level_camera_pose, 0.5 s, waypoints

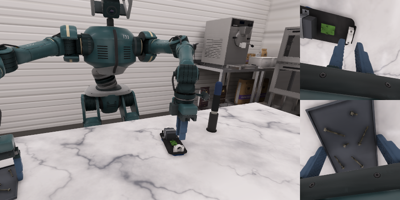R -395 360 360, 0 100 0, -83 0 -56, 96. L 118 291 529, 0 100 -1, 19 -1 -98, 21. Base. Camera 373, 1 31 95, 100 -4 0
R401590340500600500417500444096 L530573382500600499519499402021 B500500500

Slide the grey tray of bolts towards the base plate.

R403590343500600499414500448086
